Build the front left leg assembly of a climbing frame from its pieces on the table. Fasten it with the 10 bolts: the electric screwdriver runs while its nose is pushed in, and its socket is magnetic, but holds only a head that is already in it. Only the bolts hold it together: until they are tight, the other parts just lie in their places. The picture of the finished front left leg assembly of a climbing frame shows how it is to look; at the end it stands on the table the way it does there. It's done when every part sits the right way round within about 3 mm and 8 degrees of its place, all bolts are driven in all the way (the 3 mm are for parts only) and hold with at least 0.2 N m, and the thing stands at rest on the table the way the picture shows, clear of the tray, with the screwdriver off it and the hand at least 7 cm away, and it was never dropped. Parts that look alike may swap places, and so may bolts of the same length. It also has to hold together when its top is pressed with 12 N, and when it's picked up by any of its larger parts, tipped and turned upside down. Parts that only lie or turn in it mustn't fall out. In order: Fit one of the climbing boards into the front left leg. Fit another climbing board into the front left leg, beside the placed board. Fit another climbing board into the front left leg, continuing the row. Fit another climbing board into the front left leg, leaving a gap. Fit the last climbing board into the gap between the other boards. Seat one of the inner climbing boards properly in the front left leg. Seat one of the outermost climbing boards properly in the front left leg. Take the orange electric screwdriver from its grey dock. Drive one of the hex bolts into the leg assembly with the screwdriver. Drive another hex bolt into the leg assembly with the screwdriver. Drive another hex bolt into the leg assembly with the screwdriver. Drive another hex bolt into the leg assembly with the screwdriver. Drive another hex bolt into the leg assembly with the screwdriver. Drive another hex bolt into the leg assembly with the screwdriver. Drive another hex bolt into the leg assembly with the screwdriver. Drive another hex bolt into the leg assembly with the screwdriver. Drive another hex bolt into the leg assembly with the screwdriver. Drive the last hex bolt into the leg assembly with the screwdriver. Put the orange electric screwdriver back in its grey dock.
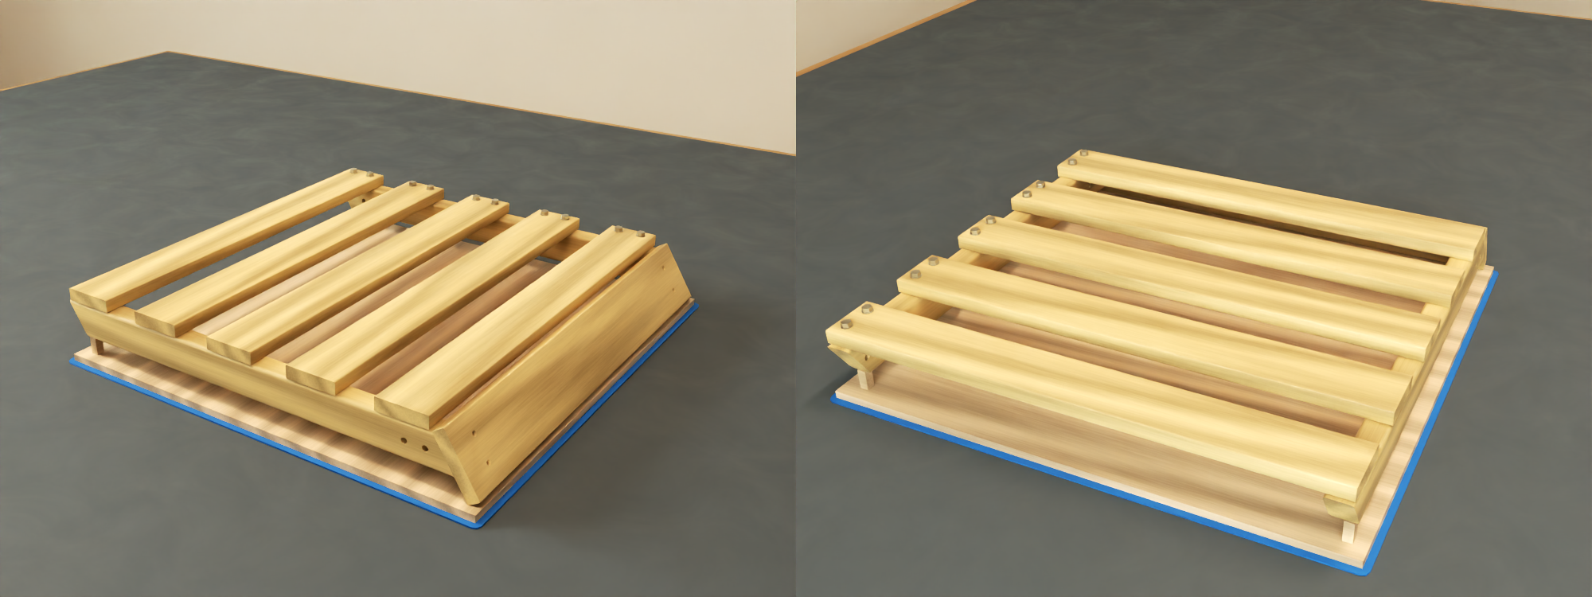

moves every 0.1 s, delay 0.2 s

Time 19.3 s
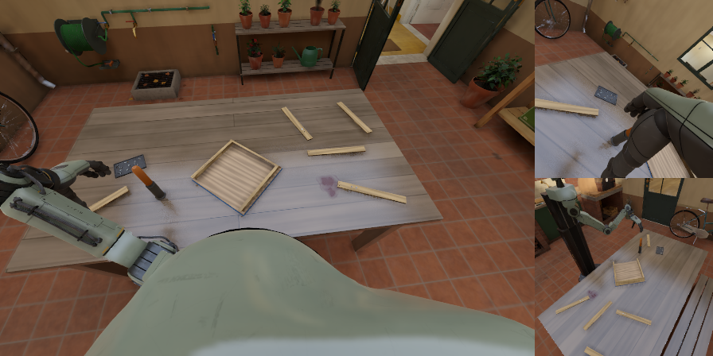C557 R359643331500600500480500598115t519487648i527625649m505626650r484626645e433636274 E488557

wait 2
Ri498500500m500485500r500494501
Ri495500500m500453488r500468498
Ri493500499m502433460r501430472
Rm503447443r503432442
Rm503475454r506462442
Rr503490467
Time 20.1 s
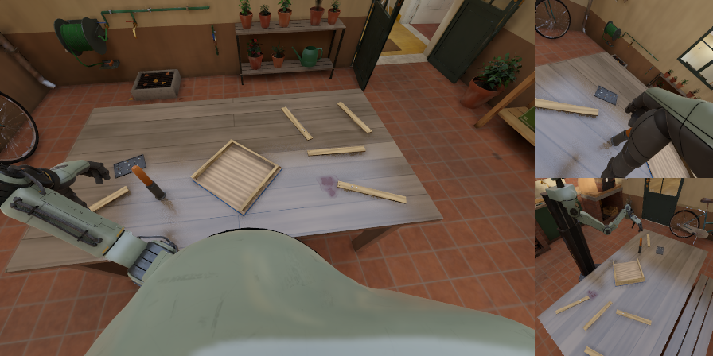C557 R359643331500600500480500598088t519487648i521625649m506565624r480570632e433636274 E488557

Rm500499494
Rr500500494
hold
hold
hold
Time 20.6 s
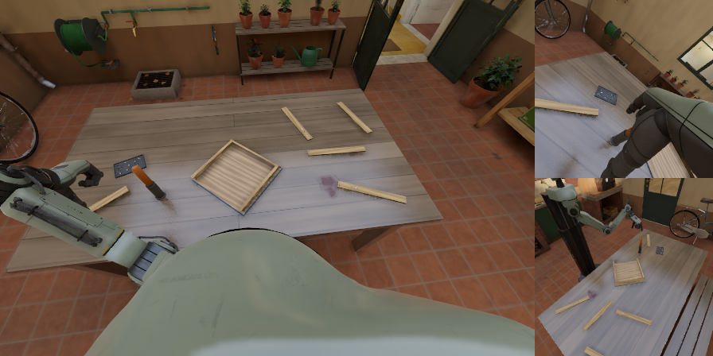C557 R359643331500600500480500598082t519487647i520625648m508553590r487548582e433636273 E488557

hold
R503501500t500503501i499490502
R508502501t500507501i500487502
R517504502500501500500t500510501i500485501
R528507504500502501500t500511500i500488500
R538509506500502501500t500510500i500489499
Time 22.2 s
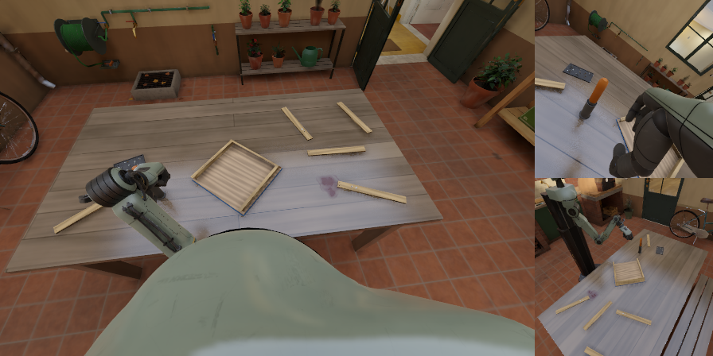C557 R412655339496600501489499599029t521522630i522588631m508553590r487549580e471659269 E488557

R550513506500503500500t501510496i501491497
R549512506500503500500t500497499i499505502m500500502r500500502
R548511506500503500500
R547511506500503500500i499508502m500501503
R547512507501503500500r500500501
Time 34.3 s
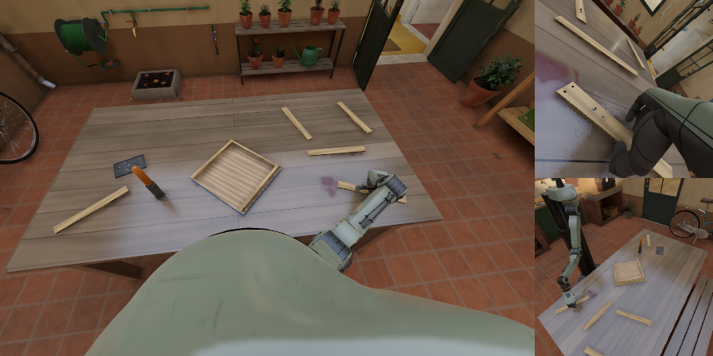C557 R621709370513599497529499596027t522524629i522588630m508553589r487549580e545647284 E488557

hold
hold
Rt500503500i500497500
Rt500505500i500495500
hold
Rt500504500i500495500
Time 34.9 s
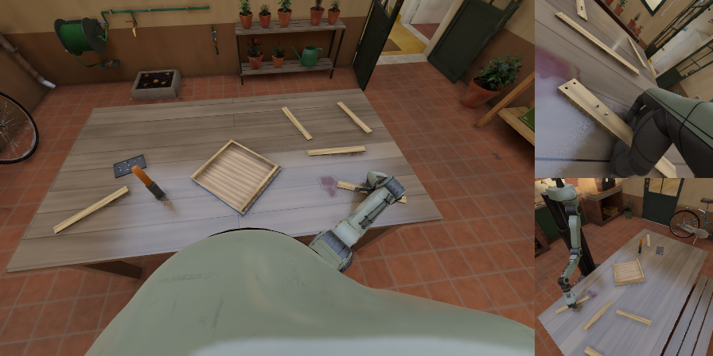C557 R622710370513599497529499596025t522526629i522587630m508553589r487549580e545647284 E488557

Ri500495500
Rt500497500i500495500
Rt500497500i500499500
Rt501504498i501496498m500500499r500500499
Rt502512496i502490495m500500496r500500496
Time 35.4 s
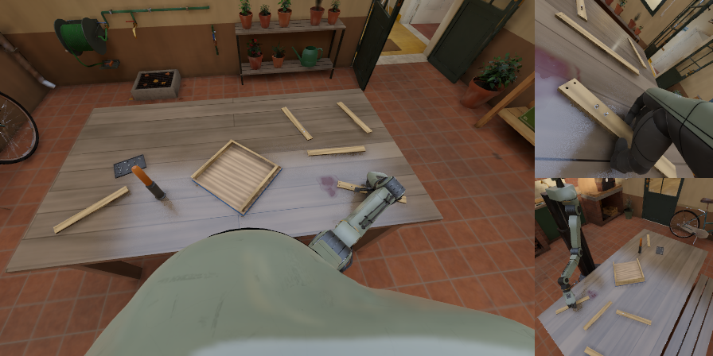C557 R622710370514599497529499596018t522529629i523581631m508553589r487549580e545647284 E488557

Rt502518494i503484493
Rm500500496r500500496
Rt501518494i503483493m500500496r500500497
Rm500500496r500500497
Rm500500496r500500497
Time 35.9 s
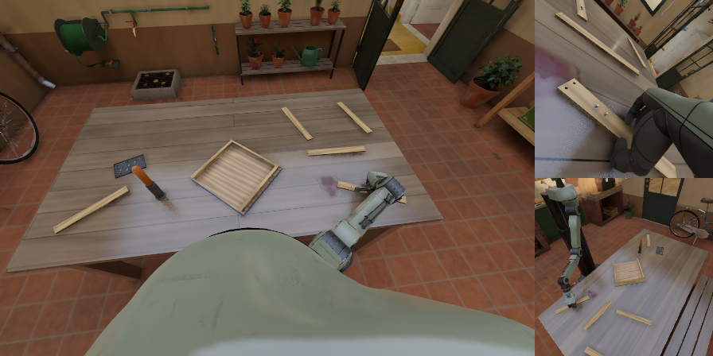C557 R622710370514599497529499596016t522530629i524579630m508553585r487549576e545647284 E488557

Rm500500496r500501497
Rr500501497
Rm500500497r500501497
Rm500501497r500501497
hold
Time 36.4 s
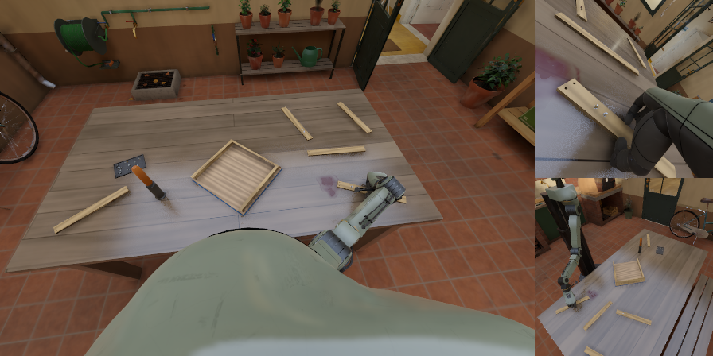C557 R622710370514599497529499596016t523531629i524579631m508553579r487550571e545647284 E488557

R500500500r499501498
R499498500
R500494500t501517492r500501499
R500489500
R500485499
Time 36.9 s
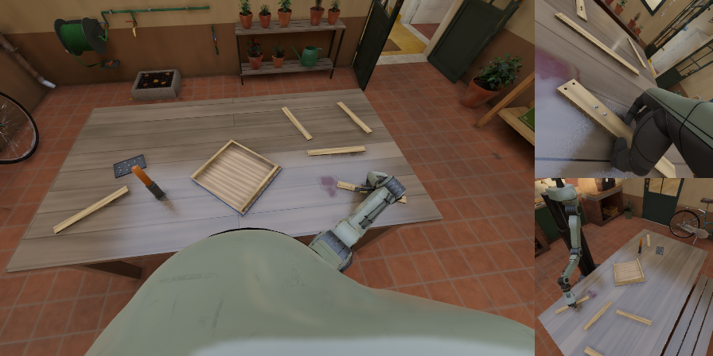C557 R621710370513599497529499596016t523531630i524579631m508554576r486551567e545647284 E488557

R500485499
R500488500
R500492500500499500500
hold
hold
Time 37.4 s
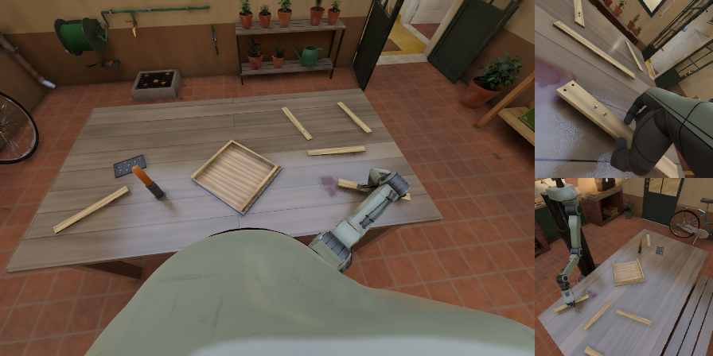C557 R622703370514599498529498596016t523531630i524579631m508554576r487552567e544647284 E488557

hold
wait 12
R498499500500499500500
R495499499500496500500
R490499497500489500500
R485499496500482501500
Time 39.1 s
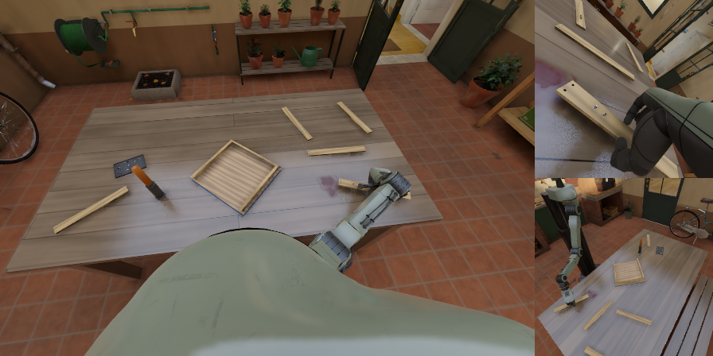C557 R620702369514599498525499597016t523531630i524579631m508554576r487552567e544647283 E488557

R480498495500477501500
R477498494499472502500
R474498494499470502500
R474498494499470502500
R476499494499472502500
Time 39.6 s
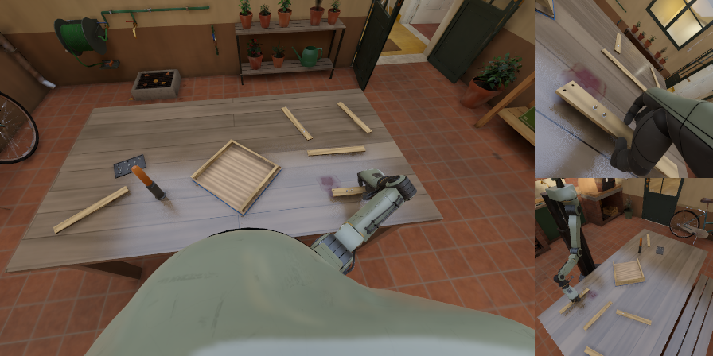C557 R609702367512599503480499598016t523531630i524579631m508554576r487552567e546647282 E488557

R481501494499477502500
R487503496499485502500
R493503498499492502500
R496502499499496501500
hold
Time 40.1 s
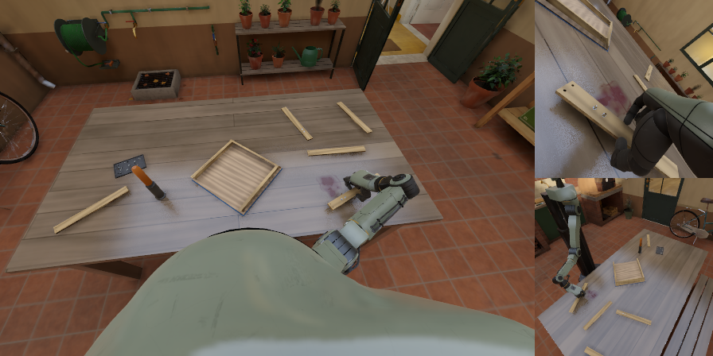C557 R599703364508600505447500585016t523531630i524579631m508554576r487552567e549645284 E488557

hold
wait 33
R500500500
R500502500
R500506500
R500510500
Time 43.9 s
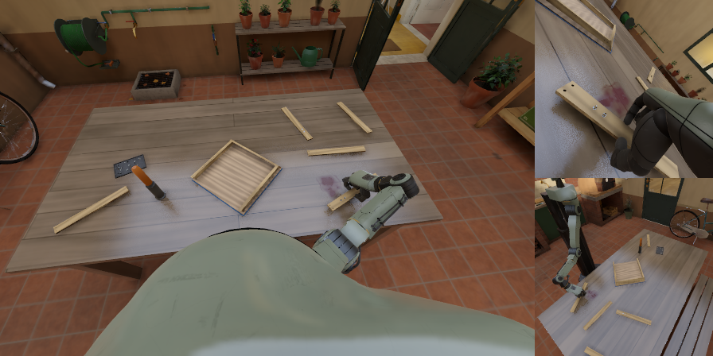C557 R599703364508600505446500584016t523531630i524579631m508554576r487552567e549644284 E488557

R500513500
R500511500
R500508500
R500504500500500500500
hold
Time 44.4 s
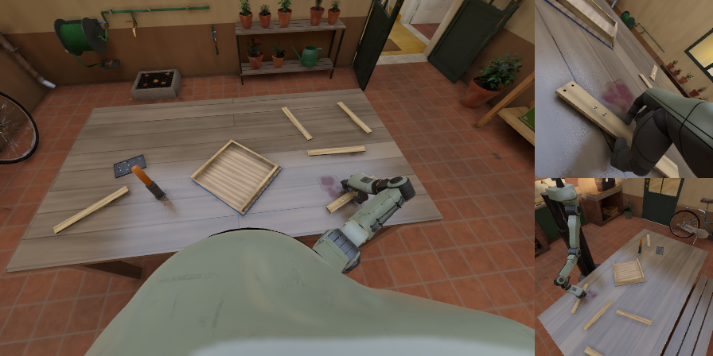C557 R599708364508600505446500584016t523531630i524579631m508554576r487552567e549644284 E488557

Rt502517492
hold
hold
hold
hold
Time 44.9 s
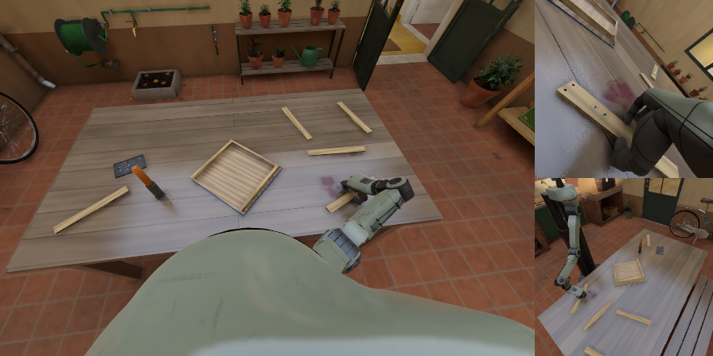C557 R599709364507600505446500584016t523531630i524579631m508554576r487552567e549644285 E488557

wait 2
Rt501517493i502484492
Rt500508497i501492497
Rt500499500i501500500
Ri501501500
Rt500499500
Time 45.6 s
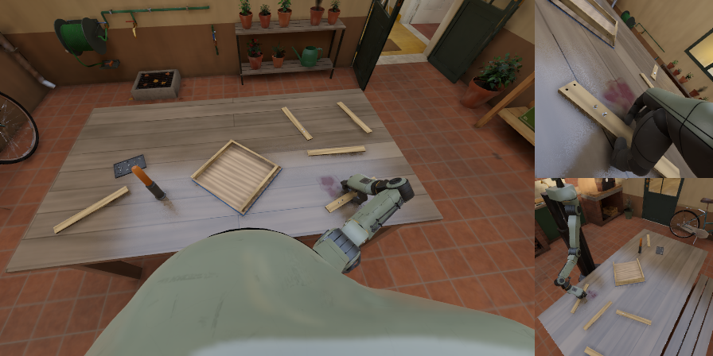C557 R599709364507600505446500584016t523531630i523579631m508554576r487552567e549644285 E488557

Rt500498500i499502500
Rt500497500i499504500m500499504r500499504
Rt499494500i498507500m500499508r500497507
Rt499493501i499509500m500498509r500497509
Rt499496499m500500507r500498508
Rm500500505
